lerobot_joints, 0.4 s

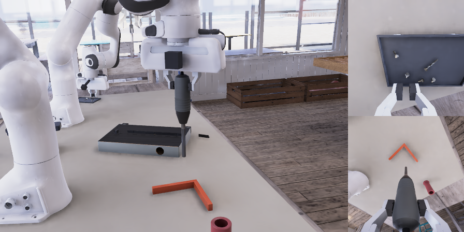R joints 5 -30 -21 148 -12 61 -58, 431 -469 323, 0 0 -100, 78 -63 0, 38. L joints -8 35 -52 147 71 29 -63, 172 743 30, 0 -1 -100, -87 50 0, 11. Camera 260 -1189 486, 19 93 -31, 98 -21 -4
{"right_j1.pos": 5.5, "right_j2.pos": -29.7, "right_j3.pos": -20.7, "right_j4.pos": 147.8, "right_j5.pos": -11.6, "right_j6.pos": 60.9, "right_j7.pos": -58.1, "right_grip.pos": 47, "left_j1.pos": -8.0, "left_j2.pos": 35.3, "left_j3.pos": -52.1, "left_j4.pos": 147.0, "left_j5.pos": 71.5, "left_j6.pos": 28.9, "left_j7.pos": -63.3, "left_grip.pos": 13}

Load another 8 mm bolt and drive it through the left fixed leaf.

{"right_j1.pos": 5.5, "right_j2.pos": -29.8, "right_j3.pos": -20.6, "right_j4.pos": 147.7, "right_j5.pos": -11.6, "right_j6.pos": 61.1, "right_j7.pos": -58.0, "right_grip.pos": 0, "left_j1.pos": -9.5, "left_j2.pos": 36.4, "left_j3.pos": -50.3, "left_j4.pos": 146.3, "left_j5.pos": 73.2, "left_j6.pos": 28.6, "left_j7.pos": -65.0, "left_grip.pos": 13}
